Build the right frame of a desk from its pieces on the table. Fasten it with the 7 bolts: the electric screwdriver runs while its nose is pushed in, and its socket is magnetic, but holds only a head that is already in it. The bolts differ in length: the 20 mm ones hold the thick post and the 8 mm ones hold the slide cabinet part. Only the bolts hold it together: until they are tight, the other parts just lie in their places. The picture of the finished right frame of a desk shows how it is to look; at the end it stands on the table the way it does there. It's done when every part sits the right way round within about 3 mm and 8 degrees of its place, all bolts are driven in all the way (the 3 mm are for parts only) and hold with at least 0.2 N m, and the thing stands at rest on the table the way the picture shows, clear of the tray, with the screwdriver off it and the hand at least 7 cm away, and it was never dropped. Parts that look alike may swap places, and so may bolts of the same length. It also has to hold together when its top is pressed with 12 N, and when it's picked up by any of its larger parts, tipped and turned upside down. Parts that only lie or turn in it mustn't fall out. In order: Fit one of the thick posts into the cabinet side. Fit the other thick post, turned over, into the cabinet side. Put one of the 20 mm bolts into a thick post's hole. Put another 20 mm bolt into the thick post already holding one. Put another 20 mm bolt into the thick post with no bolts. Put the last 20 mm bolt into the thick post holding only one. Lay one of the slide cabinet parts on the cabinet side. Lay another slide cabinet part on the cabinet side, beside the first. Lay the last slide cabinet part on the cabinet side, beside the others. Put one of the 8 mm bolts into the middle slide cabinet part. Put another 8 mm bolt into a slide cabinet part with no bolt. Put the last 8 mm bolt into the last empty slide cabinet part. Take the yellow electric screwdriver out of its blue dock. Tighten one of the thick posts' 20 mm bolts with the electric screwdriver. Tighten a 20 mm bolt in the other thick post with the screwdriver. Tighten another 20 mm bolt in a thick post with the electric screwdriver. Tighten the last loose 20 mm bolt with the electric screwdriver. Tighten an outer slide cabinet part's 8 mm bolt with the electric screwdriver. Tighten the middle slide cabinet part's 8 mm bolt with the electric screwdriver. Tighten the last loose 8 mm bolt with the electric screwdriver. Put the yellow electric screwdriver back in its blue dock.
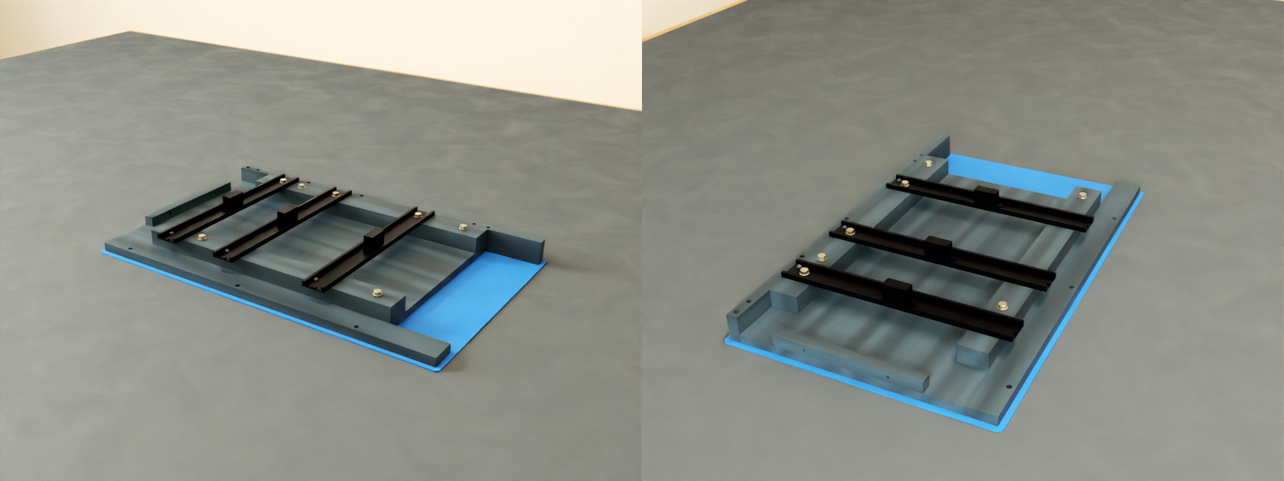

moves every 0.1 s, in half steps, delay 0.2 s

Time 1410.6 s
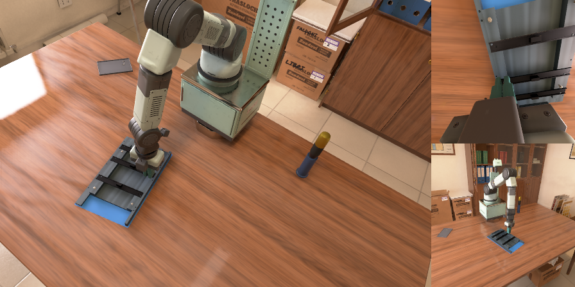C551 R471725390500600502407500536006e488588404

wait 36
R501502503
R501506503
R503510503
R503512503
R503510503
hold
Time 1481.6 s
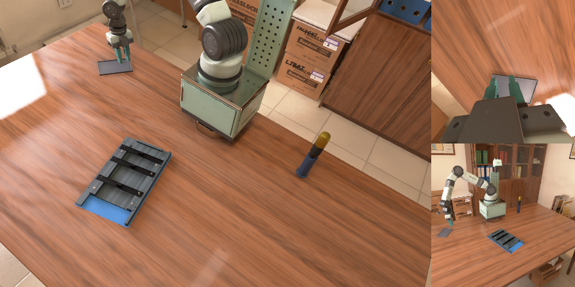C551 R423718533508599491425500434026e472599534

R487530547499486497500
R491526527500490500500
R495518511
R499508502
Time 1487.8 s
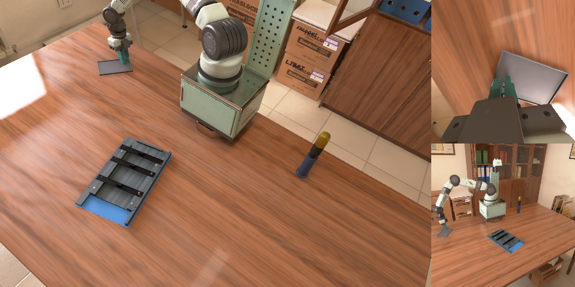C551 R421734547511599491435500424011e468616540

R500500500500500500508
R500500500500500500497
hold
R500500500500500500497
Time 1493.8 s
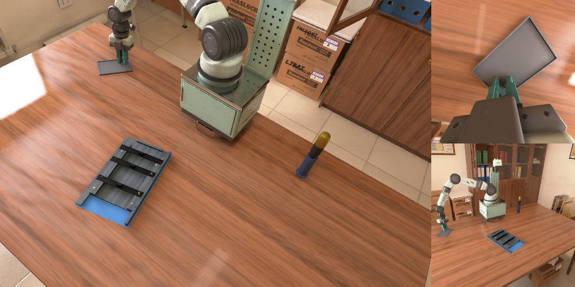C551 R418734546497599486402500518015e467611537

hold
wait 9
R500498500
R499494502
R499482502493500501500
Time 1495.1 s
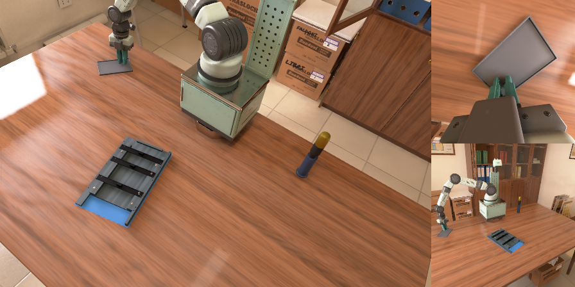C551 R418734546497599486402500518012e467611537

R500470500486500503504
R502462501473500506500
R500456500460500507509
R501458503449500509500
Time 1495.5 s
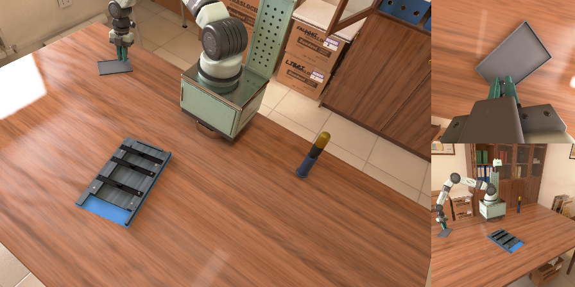C551 R418728546495597477402500518016e472611541

R499464502443500511503
R501478503445500511500
R501490503446500510500
R500502500453500508500
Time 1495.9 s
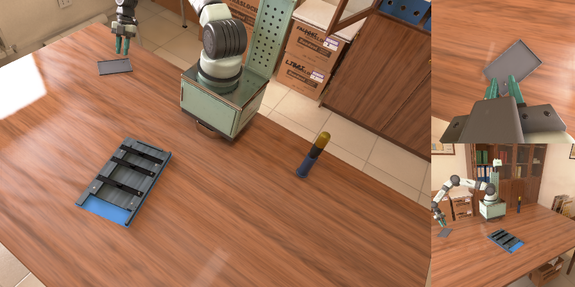C551 R418721546489581443402500518024e483624552

R501510498465500507500
R501512498477500503500
R500512500488500502500
R498508499
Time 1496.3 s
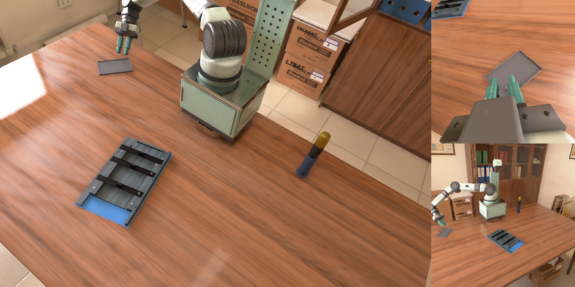C551 R418722546486563424402500518024e484641554

hold
hold
R500502500
hold
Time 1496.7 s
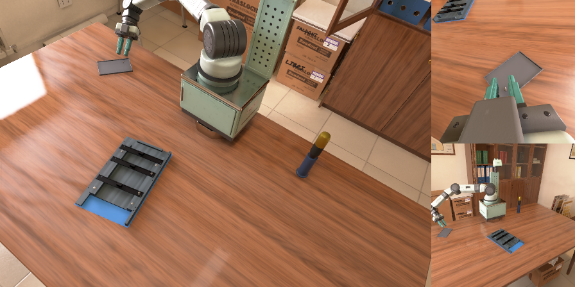C551 R418723546486562423402500518024e483643554

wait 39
R500500500500500500497
R500504500500502500508
R502508501
R502512501500500500500
R500516500500500500497
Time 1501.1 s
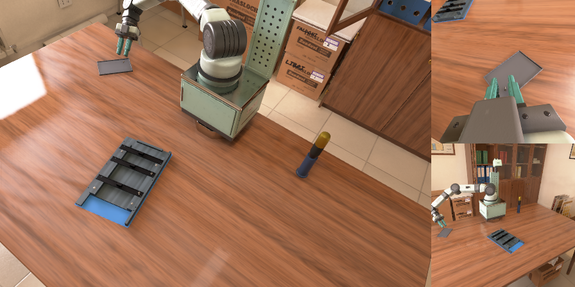C551 R418724546485562423402500519022e484643554

R501518498
R500520500500500500497
R500518500
R501518498500500500497
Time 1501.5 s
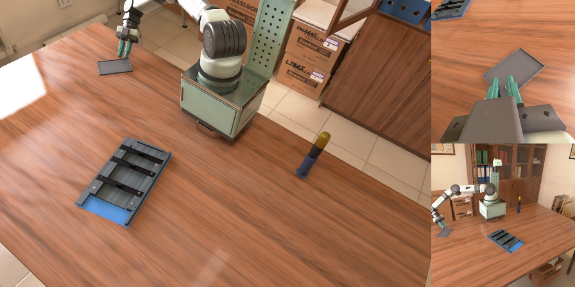C551 R418728546485562423402500519017e483646553

R500514500
R500512500
R500508500
hold
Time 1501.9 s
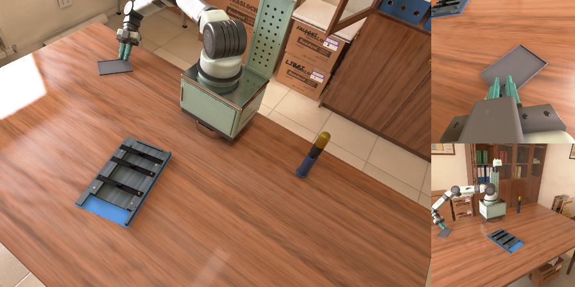C551 R418731546485562423402500519014e482649553

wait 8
R500502500
R500504500
R500504500
R500504500
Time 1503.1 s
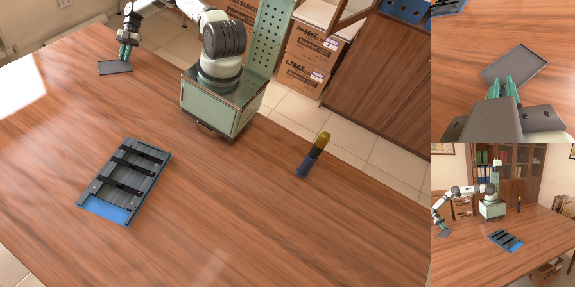C551 R418731546485562423402500519014e482650552

R500504500
R500504500500500500494
hold
hold
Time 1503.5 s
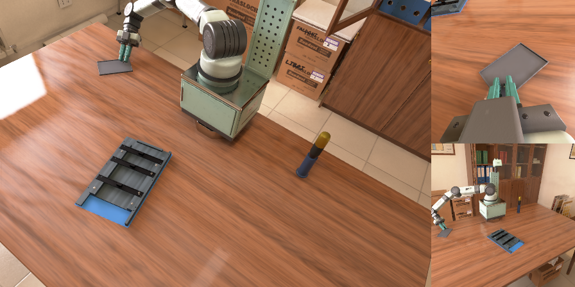C551 R418732546485561423402500519014e482650552

hold
R500504500502500501497
hold
hold
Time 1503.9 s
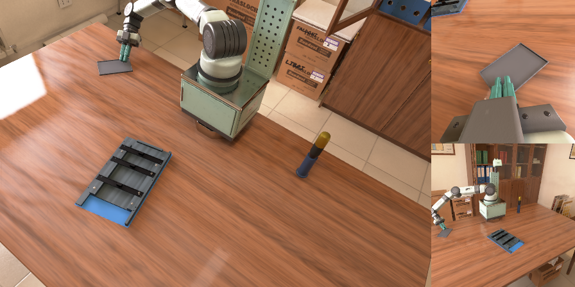C551 R418732546485561422402500519007e482650552

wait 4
Re491498496
hold
hold
hold
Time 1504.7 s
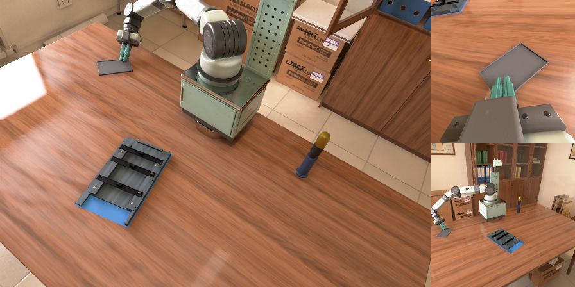C551 R418732546485561422402500519006e482650552

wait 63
R498500499
R498496499503498499500
R499484493507492499500
R501474483516486498500
R498468464527476498500
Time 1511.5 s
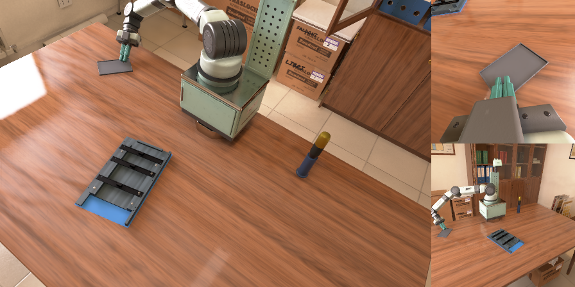C551 R418731546486562423402500517006e481648552

R498466449536466498500
R499468430537458500500
R503474421536458502500
R505476406533458505500
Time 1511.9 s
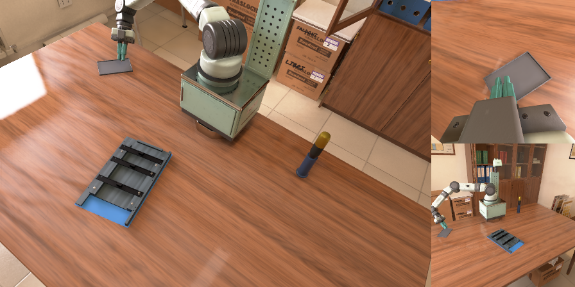C551 R418725538501577436400499498006e476627548

R510480406530460506500
R514482401527460507500
R515484404525460508500
R520486402521460511500
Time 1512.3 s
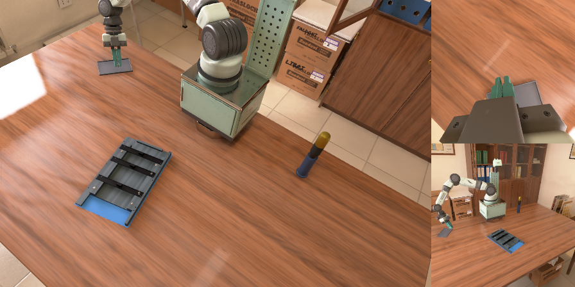C551 R419720518514590459405500468006e468608536

R524488404521460513500
R528488408521460513500
R531488407518460514500
R535492408517460516500
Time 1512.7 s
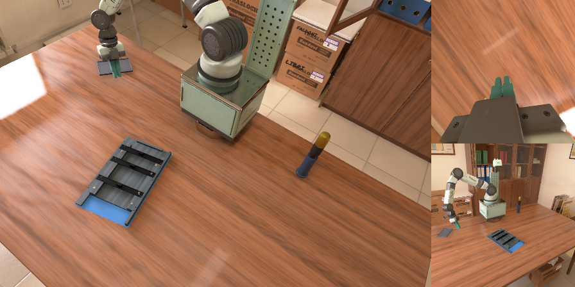C551 R424717497515596478419499441006e461593519

R538492405516458518500
R542492407514456517500
R547494411511454515500
R549496410507452514500
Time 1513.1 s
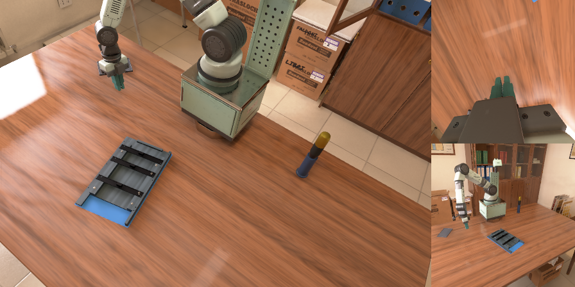C551 R431716478507600494440500420006e457582495

R553496407505450509500
R554498408502448505500
R557500407499444502500
R558500410500440500500
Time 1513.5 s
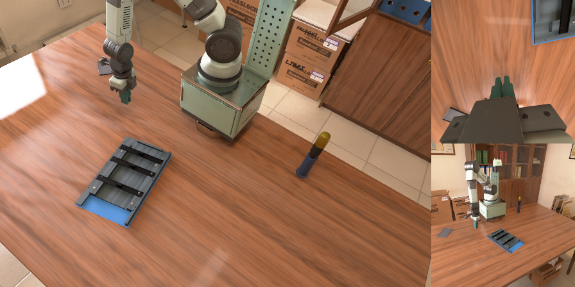C551 R442715459499600500472500404006e458576466

R558502414500440500500
R560504410500436500500
R560506415500436500500
R559506417500434500500
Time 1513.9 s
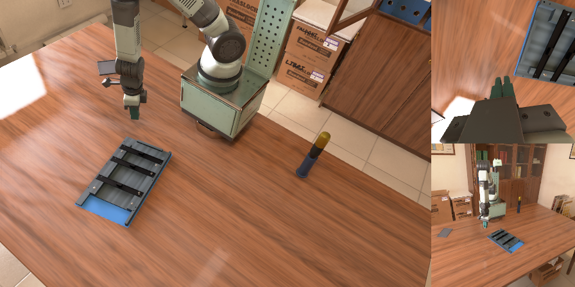C551 R454715440499600500515500401006e466575442

R560508421500436500500
R558512425500434500500e560512419
R558514431498434499500
R550520443498438499500
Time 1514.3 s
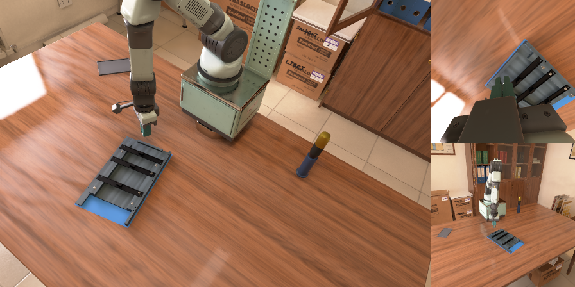C551 R466716423499600499559500419006e478577423

R541526454497442501500
R530530469499452502500
R519528480500464500500
R510524491500480500500
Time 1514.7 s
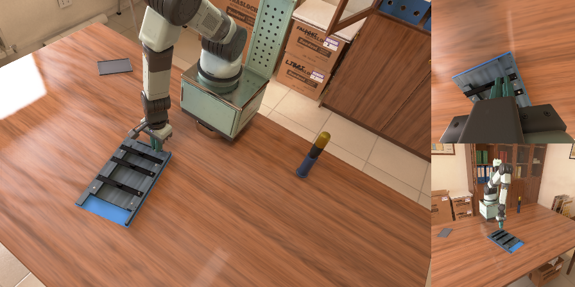C551 R476721412499600498588500453006e492583407

R503516497500492500500
R500508500
hold
hold
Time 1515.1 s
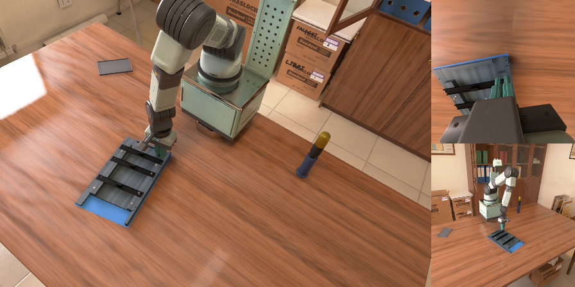C551 R478726410499600498594500465006e494587402

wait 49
R501502498
R499504497
R500508496
R498510495
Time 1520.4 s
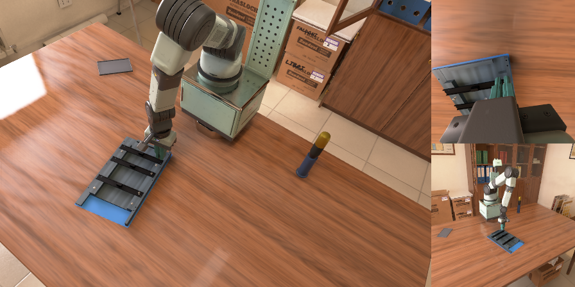C551 R478726410499600498593500464006e494588402

R498510495
R499506497
R500504500
R500502500
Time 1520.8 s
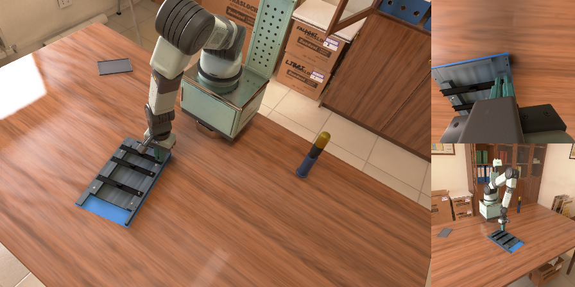C551 R478728409499600498593500464006e494590400

hold
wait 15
R499500502
hold
hold
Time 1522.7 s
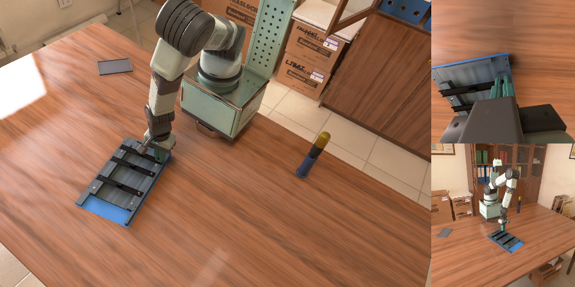C551 R478728409499600498593500464006e494590400

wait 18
R500502500
hold
R500502500
R500502500
hold
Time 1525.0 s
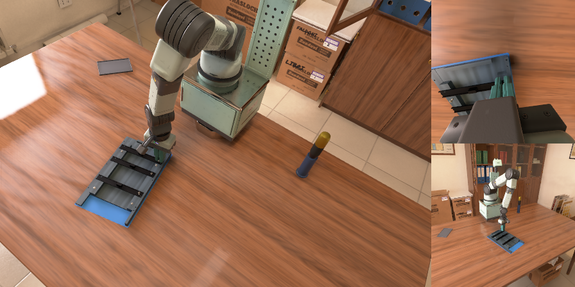C551 R478728409499600498593500464006e494591400

R498502499
hold
R500502500
hold
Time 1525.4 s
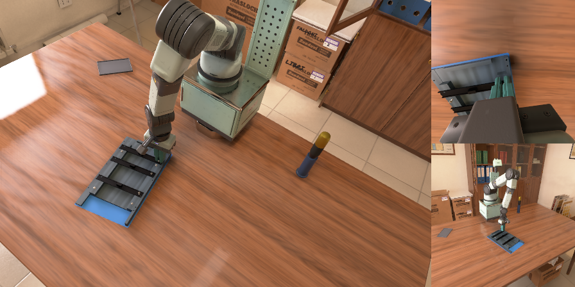C551 R478729409500600498593500464006e494591399

hold
hold
hold
hold
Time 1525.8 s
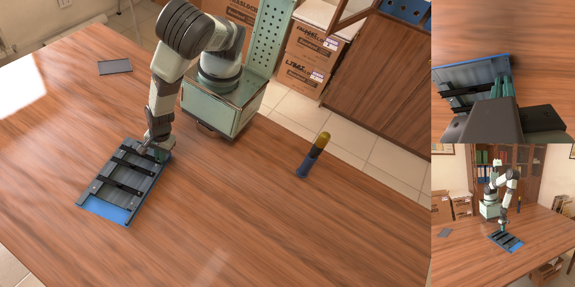C551 R478729409499600498593500464006e495591399

hold
hold
hold
R500500500500500500505
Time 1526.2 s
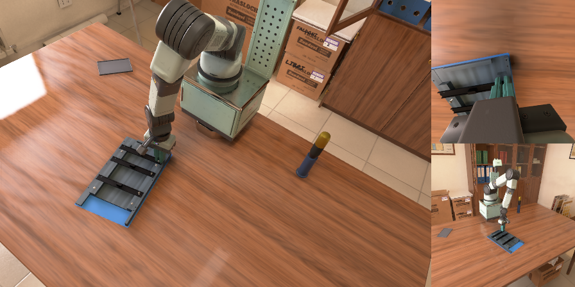C551 R478729409499600498593500464006e495591399

hold
R500500500500500500503
hold
hold
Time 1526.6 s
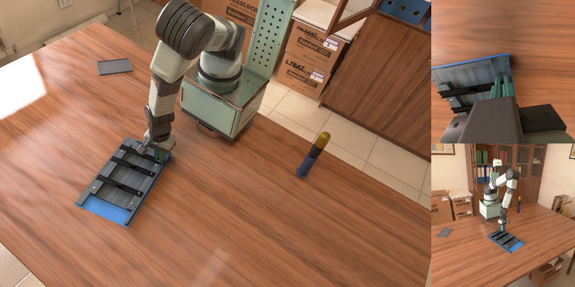C551 R478729409499600498593500464011e495591399

hold
hold
hold
R500498500500500500504
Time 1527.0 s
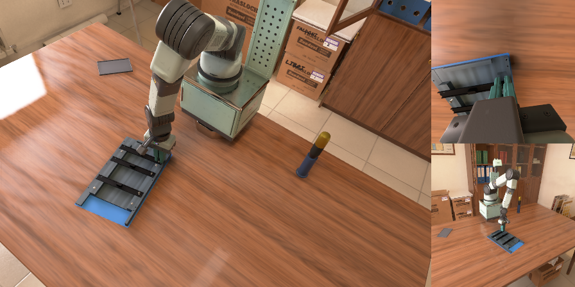C551 R478729409499600498593500464008e495591399

R500494500
R500488500500500500506
R500484500
R500484500
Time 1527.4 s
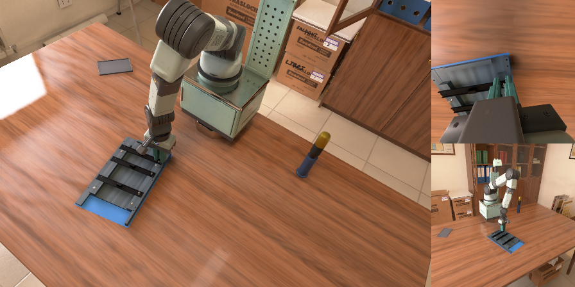C551 R478728409499600498593500464016e494590400

R500488500
R500492500
hold
R500498500500500500504
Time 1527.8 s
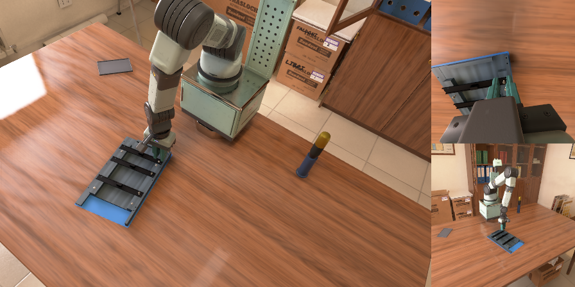C551 R477725409499600498593500464017e493587403

hold
hold
hold
R500502500500500500497
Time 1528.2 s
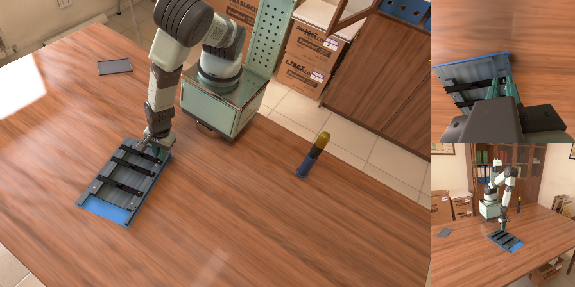C551 R477725409499600498593500464021e493586403

hold
R500500500
hold
hold
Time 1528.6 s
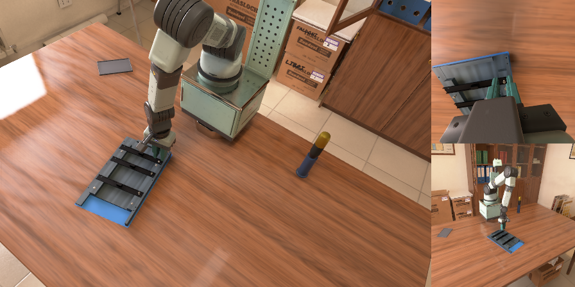C551 R477725409499600498593500464018e493587403

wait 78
R503494499
R503484499500502500500
R503472497500504500500
R504462495500506500500
R506458496500508500500
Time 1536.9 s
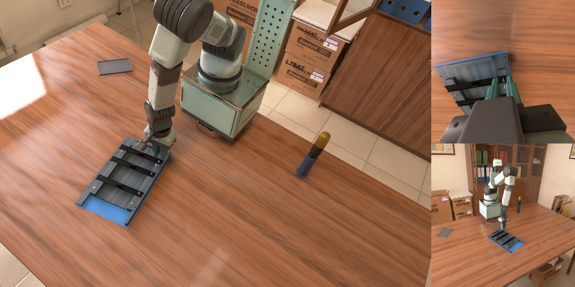C551 R478722409499600498593500463018e492583407

R507454494500510500504
R509442489500512500500
R512430483500514500500
R523424477501518498500
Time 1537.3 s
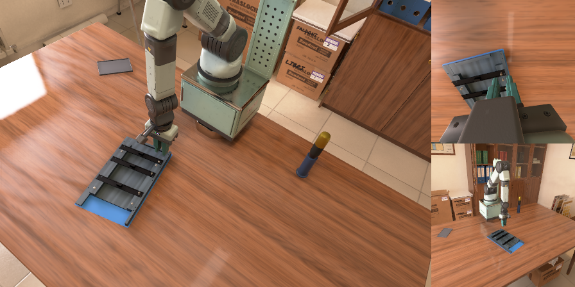C551 R479711407499600498590500456021e481573426

R533418468501522498500
R543418460501524498504
R552420455501528498500
R562430452499530497504
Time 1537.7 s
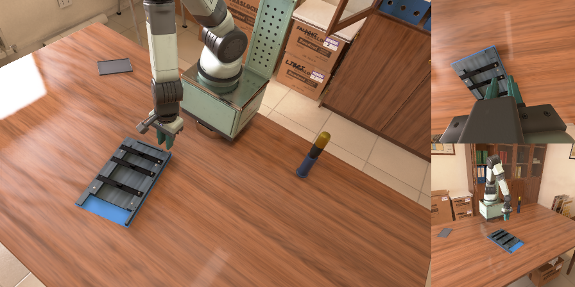C551 R485694401498600499582500443026e482564441

R568438453498530499500
R577442452500530500503
R582448455501532498500
R586454461501532498504
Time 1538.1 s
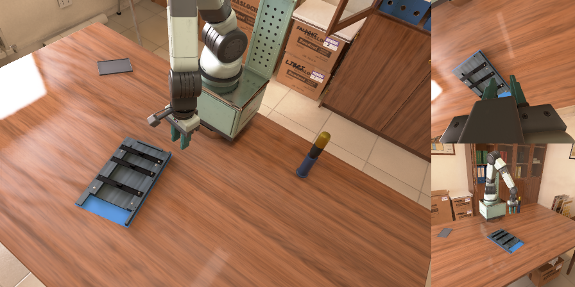C551 R499680391498600499568500427033e493558443

R592458463500532500500
R594464468500530500503
R598466474501530498500
R599472481501530498504
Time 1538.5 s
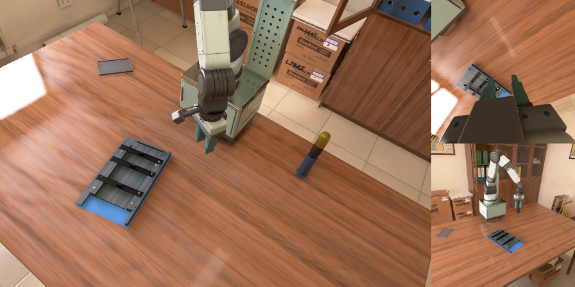C551 R518671384498600499549500413040e504556441

R601476487500530500500
R603478492498530499503
R605480499499530497500
R606484506501530498503
